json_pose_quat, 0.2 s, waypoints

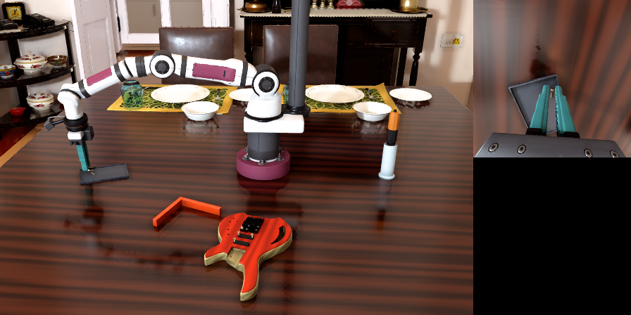R 55 -558 788, -15 0 -99, -99 -5 15, 10. Camera 1430 4 1467, -90 -6 -42, -6 100 -1
{"arm": {"position": [0.055, -0.558, 0.788], "rotation": [0.053, 0.721, -0.689, -0.054], "gripper": 0.010}}

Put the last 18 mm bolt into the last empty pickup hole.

{"arm": {"position": [0.053, -0.558, 0.782], "rotation": [0.053, 0.724, -0.686, -0.053]}}
